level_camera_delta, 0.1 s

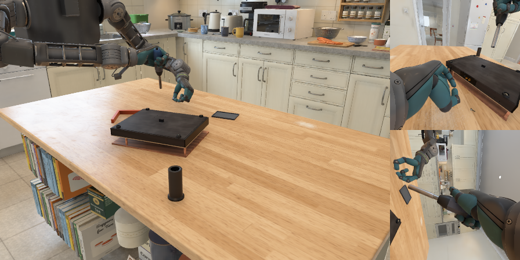R -90 239 1190, 88 45 -10, 33 -44 84, 0, tips 65 96 78, 21 32 75, 5 29 62, -11 30 64. L -84 442 1395, -39 75 -53, -69 15 71, 0, tips 17 -37 106, 19 -57 108, 6 -44 73, -10 -40 66. Base. Camera 521, 0 38 92, 100 1 0

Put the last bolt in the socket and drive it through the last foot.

R471494455490502501500t499499502i500501495m500503496r500503496 L495507496509512488501t500500500i500500500m500500500r500500501 B500500500
